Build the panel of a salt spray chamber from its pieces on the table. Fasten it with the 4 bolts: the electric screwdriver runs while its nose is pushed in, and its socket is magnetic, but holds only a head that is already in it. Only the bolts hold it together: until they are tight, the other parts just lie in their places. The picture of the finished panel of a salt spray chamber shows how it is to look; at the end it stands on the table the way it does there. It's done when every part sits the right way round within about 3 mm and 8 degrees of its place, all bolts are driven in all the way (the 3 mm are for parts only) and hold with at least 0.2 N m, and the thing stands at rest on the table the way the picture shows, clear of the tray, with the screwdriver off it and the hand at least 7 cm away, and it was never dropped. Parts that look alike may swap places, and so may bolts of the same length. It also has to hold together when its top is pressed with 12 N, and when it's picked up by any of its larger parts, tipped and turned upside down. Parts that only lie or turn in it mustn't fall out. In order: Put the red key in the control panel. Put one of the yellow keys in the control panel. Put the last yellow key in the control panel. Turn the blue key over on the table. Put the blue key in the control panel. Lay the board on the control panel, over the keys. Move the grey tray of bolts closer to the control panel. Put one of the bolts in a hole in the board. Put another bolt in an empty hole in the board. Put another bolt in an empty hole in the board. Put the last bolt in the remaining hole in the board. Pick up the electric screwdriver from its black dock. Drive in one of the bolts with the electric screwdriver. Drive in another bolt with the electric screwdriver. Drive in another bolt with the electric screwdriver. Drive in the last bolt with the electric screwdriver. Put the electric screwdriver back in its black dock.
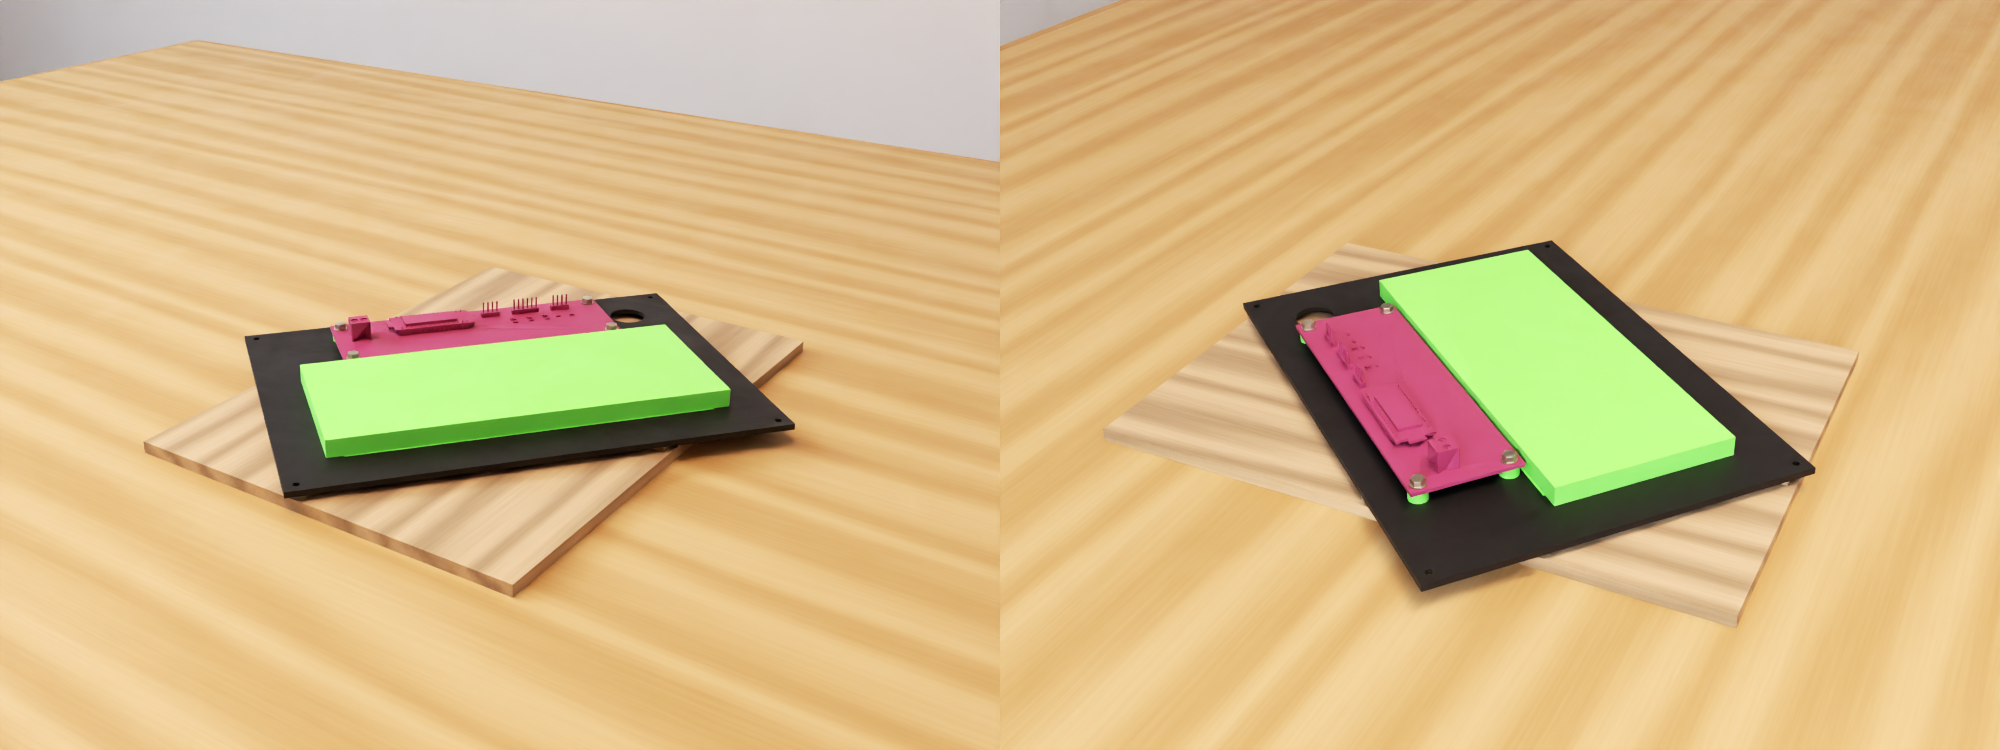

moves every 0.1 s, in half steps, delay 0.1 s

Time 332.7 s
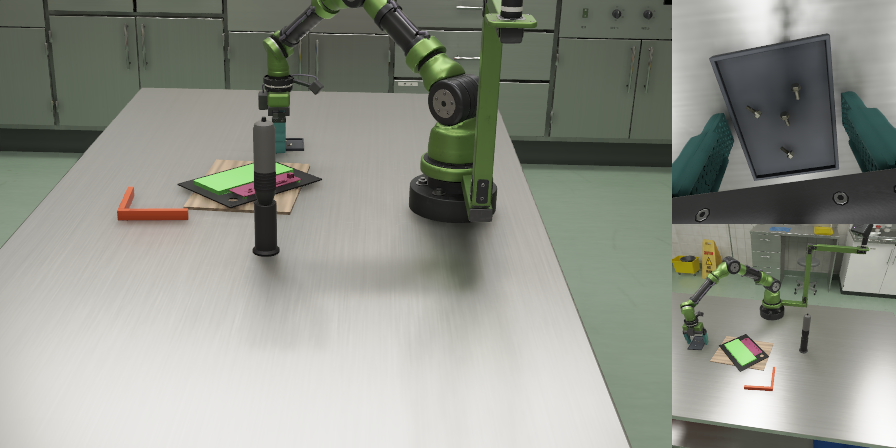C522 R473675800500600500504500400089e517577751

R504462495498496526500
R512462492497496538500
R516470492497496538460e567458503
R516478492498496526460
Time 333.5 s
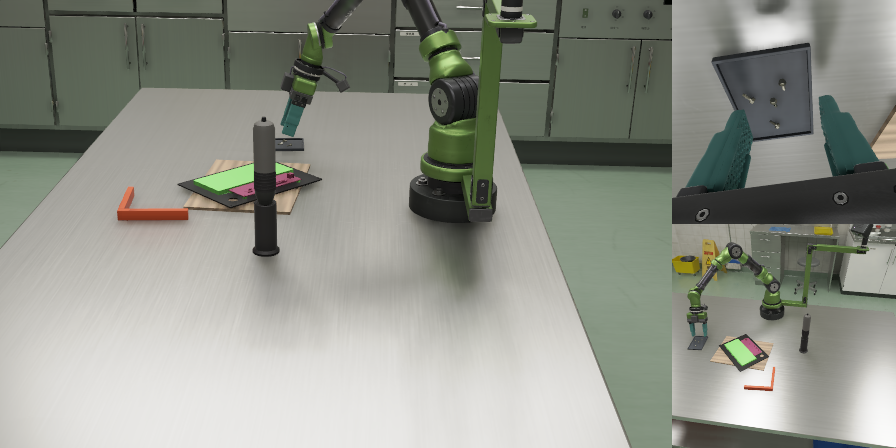C522 R477665797467594497508500400049e535564751

hold
hold
hold
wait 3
R500500500501500502500
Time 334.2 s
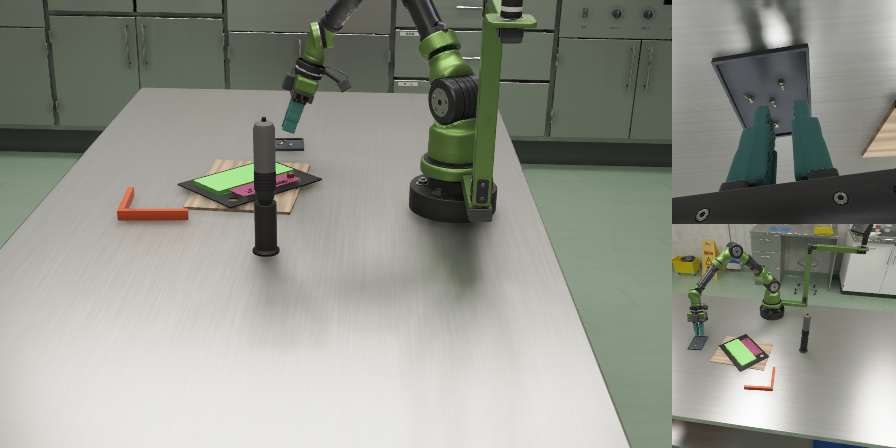C522 R478664797466594497508500400018e535563750

hold
R500500500500500500500
hold
R500500500
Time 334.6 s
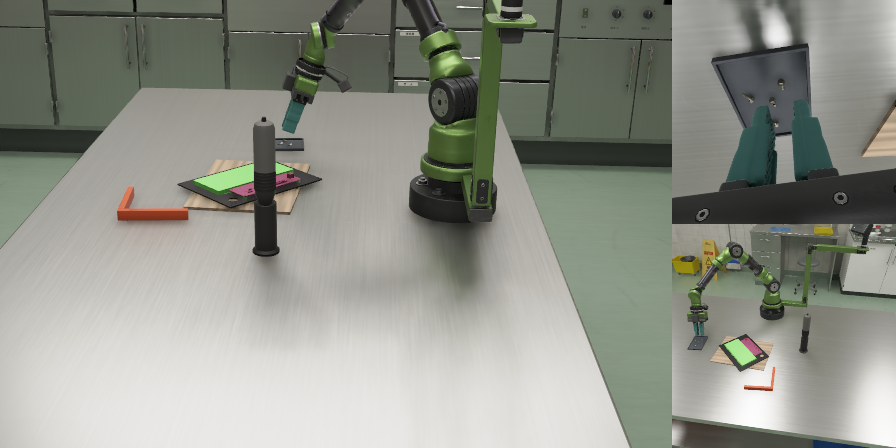C522 R478664797466594497508500400018e535563750

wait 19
R500500500500500500495
R500504500498500514500e513500507
R501508497495500534500e532500517
R502510499494500544506
R502510499494502548500
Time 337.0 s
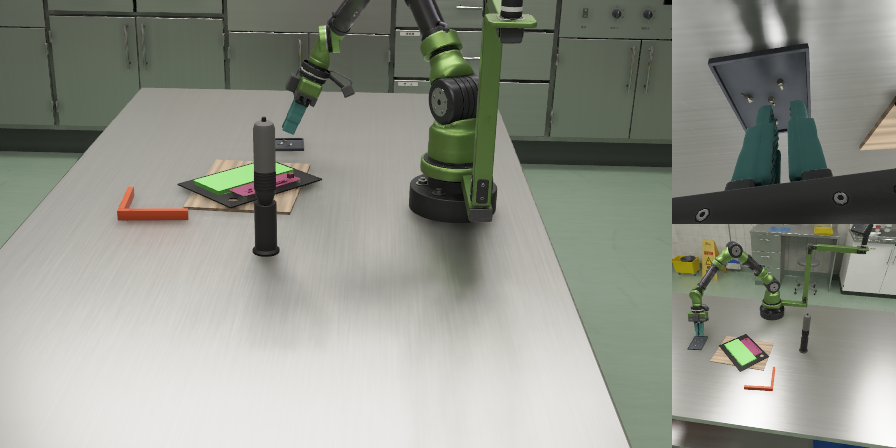C522 R478665797455589496508499400013e538563752

R503508501496502549500
R501504502500502543500
R499504503499500532500
R499502503498500522500
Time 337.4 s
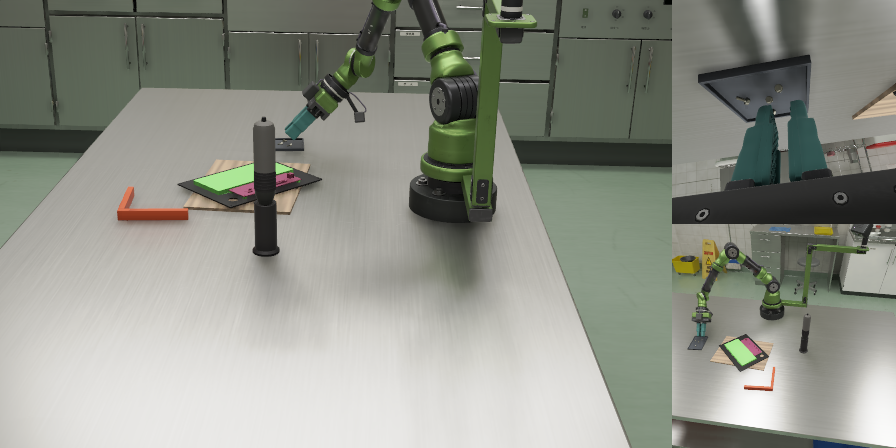C522 R478667797428570495507499400013e540566756

R501502502498500514500e490512507
hold
R499500498501500502500
hold
